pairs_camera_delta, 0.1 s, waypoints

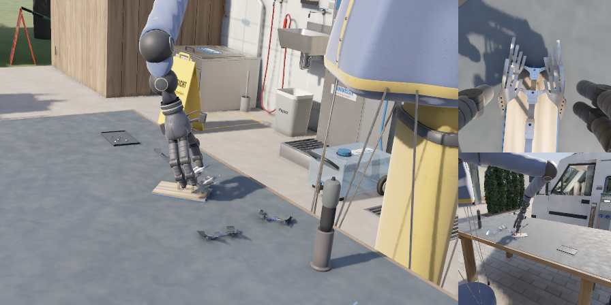R -101 52 1640, 29 92 27, -19 33 -92, 104, tips 0 -64 176, 15 62 178, -15 62 178. Base. Camera 657, 8 -94 -32

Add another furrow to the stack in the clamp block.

position x=-1 y=-11 z=-3 rotation rx=-0.1 ry=-0.3 rz=+0.8 grip=+1 thumb thumb_x=+0 thumb_y=+0 thumb_z=+0 index index_x=+0 index_y=+0 index_z=+0 middle middle_x=+0 middle_y=+1 middle_z=+0
